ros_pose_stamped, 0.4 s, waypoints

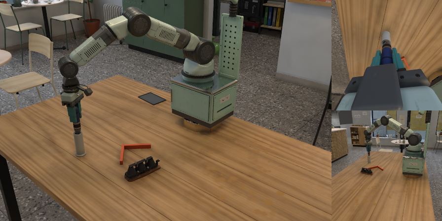R 581 -222 184, -1 1 -100, -89 -45 0, 31. Camera 1294 986 883, -65 -62 -45, -69 73 -1
pose: {position: {x: 0.5812, y: -0.2221, z: 0.1838}, orientation: {x: -0.851, y: 0.524, z: 0.005, w: 0.001}}
gripper: {position: 0.0311}

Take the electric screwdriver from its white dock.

pose: {position: {x: 0.5825, y: -0.2205, z: 0.2579}, orientation: {x: -0.852, y: 0.524, z: 0.004, w: 0.001}}
gripper: {position: 0.0000}
